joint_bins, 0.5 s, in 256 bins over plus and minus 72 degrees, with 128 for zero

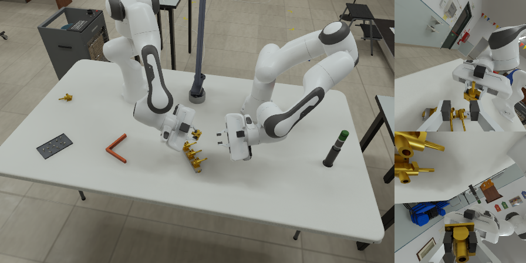R joints 47 18 -10 130 107 54 -114, 455 74 173, -6 91 -42, -87 16 47, 21. L joints -84 54 80 151 83 35 52, 492 189 209, 33 -95 -3, -76 -28 59, 26. Camera 1295 226 1075, -69 -12 -72, -19 98 2

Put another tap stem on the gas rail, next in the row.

141 121 128 137 92 89 119 2 119 108 144 131 116 114 119 84
